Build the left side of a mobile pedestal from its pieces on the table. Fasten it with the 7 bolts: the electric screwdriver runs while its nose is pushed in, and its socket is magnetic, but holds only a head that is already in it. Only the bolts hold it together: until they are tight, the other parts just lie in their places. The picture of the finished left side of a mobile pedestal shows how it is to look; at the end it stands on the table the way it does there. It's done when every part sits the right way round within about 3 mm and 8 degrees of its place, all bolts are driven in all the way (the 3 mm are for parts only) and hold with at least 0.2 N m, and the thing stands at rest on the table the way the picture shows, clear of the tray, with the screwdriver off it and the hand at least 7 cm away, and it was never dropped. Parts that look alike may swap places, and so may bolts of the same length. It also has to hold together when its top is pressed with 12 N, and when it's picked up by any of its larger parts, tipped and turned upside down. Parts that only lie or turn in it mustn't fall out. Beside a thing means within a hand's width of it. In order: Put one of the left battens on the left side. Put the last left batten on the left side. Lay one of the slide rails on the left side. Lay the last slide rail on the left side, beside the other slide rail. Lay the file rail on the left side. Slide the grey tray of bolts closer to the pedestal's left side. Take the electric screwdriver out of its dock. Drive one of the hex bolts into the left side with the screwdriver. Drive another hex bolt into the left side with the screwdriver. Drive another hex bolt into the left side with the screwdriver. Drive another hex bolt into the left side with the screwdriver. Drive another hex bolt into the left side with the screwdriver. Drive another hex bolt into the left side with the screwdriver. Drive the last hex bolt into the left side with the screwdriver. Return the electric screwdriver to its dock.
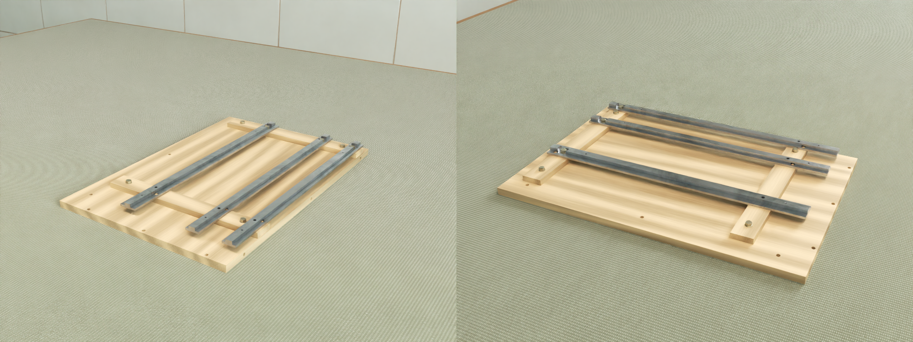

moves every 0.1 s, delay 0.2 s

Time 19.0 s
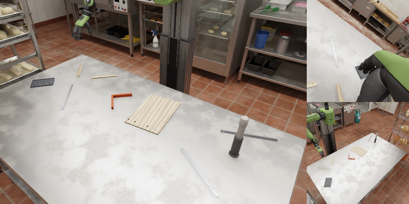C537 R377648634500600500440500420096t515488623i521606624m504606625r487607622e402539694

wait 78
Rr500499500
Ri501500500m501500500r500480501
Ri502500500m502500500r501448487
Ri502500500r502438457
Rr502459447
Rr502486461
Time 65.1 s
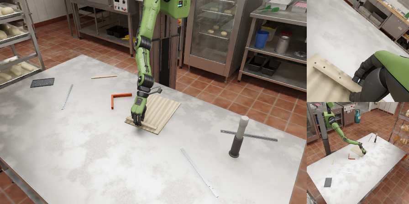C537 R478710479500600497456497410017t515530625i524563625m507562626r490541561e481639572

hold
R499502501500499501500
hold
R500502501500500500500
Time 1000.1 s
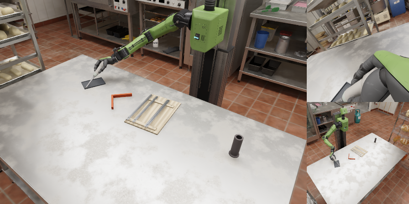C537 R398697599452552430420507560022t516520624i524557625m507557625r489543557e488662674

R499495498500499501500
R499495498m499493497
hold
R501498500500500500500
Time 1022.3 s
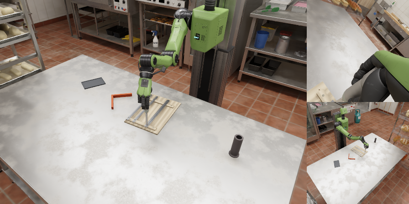C537 R487677472495600498485497401024t515519624i523558625m506558625r490543557e520654558

hold
Rt501508499m500497499
Rr500500501
Rt502514498i499494499m500494498
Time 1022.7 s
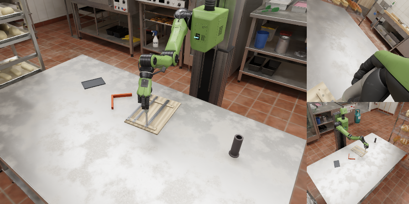C537 R487677472495600498485497401023t515519624i523558625m506558625r490543557e520654558

Rt502521496i499491497m499491496
R501510501r500500499
R501508501
R501505500
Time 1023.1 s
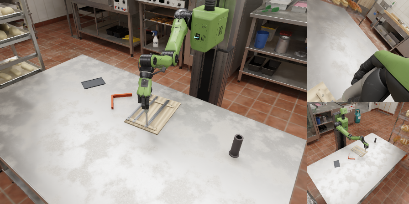C537 R487677472495600498485497401022t515520624i524557625m506557625r489543557e520654558

R501503500
R501501501
R501499501
R501500501
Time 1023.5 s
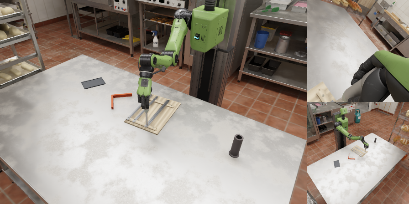C537 R487676472495600498485498401022t515520624i524557625m506557625r489543557e520654558

R500500501
R500500502
R499500502
R500499501
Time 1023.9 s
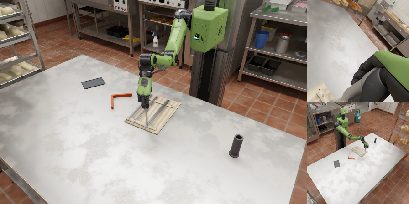C537 R486676472496600499485498401022t515520624i524557625m506557625r489543557e520654558

R501499500
R503498499
R504498498
R502498499t503520495
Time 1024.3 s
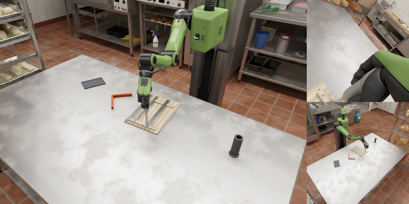C537 R487676472496600499485498401022t515520624i524557625m506557625r489543557e520654558

R500497500
R499497502
R499496502500501500500
Ri498491496
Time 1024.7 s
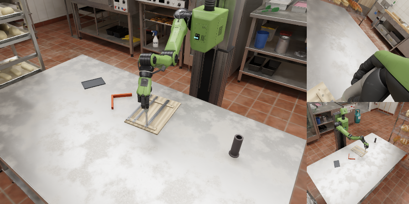C537 R486676472496600499485498401022t516521624i524557625m506557625r489543557e519654558

R502495500500500500500i498490496
R504495499
R504495499500499500500
hold
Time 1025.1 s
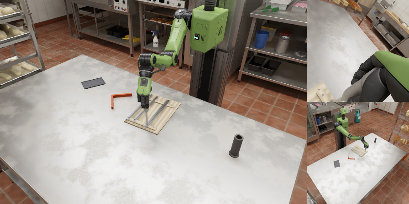C537 R487675472496600499485498401022t516520624i524557625m506557625r489543557e520654558

R501496500500500500500
hold
R500497501
hold
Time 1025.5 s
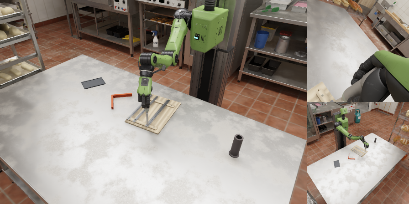C537 R487675472496600499485498401022t516520624i524557625m506557625r489543557e520653557

hold
Rt502520496
hold
hold
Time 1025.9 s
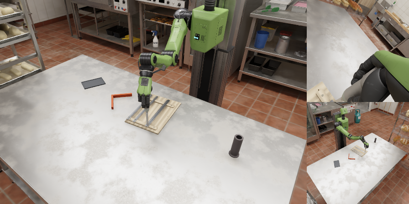C537 R487675472496600499485498401022t516520624i524557625m506557625r489543557e520653558

R500497501
R499497501
R499496502500501500500
R499496502t501520495
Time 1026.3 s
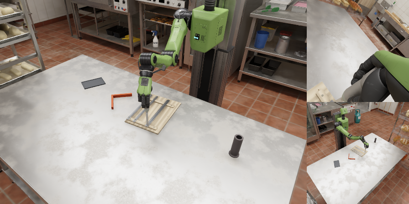C537 R487675472496600499485498401022t516520624i524557625m506557625r489543557e520654558

R500497501
R502497500
R504497499500499500500
R504497499
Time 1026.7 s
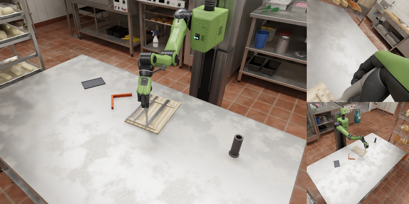C537 R487675472496600499484498401022t515520624i524557625m506557625r489543557e520654558

hold
R499500501
R497499502501501500500
R497499503
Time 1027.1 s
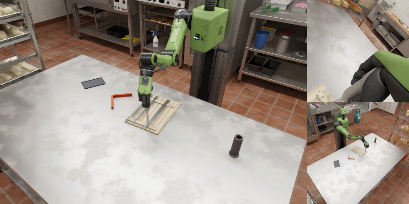C537 R487674472496600498485498401022t515520624i524557625m506557625r489543557e520653557

hold
R502500499500500500500
R503499498500499500500
R504498498
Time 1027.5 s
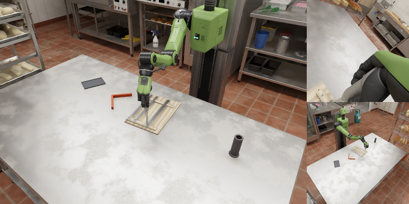C537 R487674472496600499485499401022t515520624i524557625m506557625r489543557e520653557

hold
R500498501
hold
R499499501
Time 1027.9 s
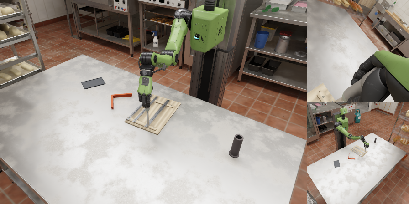C537 R488674472496600499485499401022t515520624i524557625m506557625r489543557e520653557

hold
R500499500
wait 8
Ri497490496
hold
hold
hold
hold
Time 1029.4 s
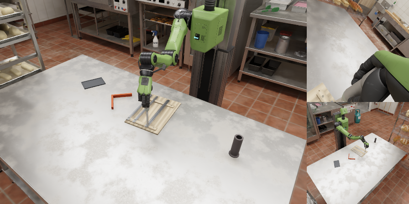C537 R487674472496600499485499401022t515520624i523557625m506557625r489543557e520653557

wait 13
R500494500
R500486500e500488500
R500478500t501520495e501479501
R501472501e501472501
R501470501e501470501
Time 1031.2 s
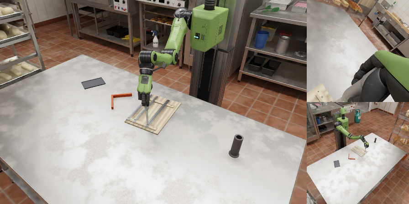C537 R487669472496600499485498401022t515520624i523557625m506557625r489543557e520648557

R500469500i499491497e501469501
R500473500e501470502
R500479501e501475502
R500486501e502483503
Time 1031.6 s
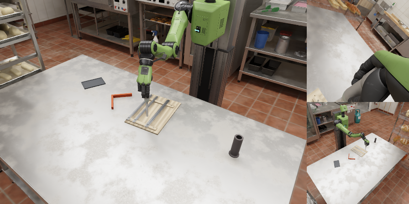C537 R487657472496600499485499401022t515520624i523557625m506557625r489543557e519637557

hold
hold
Ri498490496
hold
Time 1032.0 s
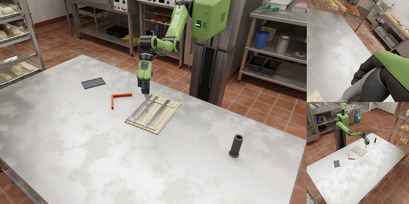C537 R487654472496600499485499401022t515520624i523557625m506557625r489543557e520633557

hold
R501498500
R501497500
R500492500e500493500
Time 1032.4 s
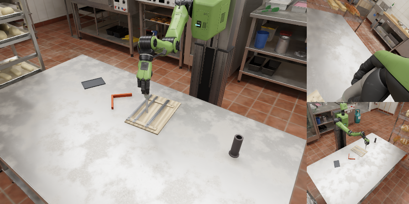C537 R487654472496600499485499401022t515520624i523557625m506557625r489543557e520633557

R500484500e500485500
R500476500e500477501
R501471501e500472501
R500469501m500491495e501469501
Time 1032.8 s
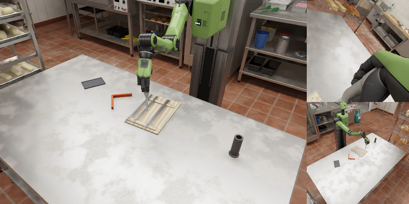C537 R487649472496600499485499401022t515520624i523557625m506557625r489543557e520628557

R500470500e501469501
R500474500e501472502
R500480500m500492496e502477502
R501489501
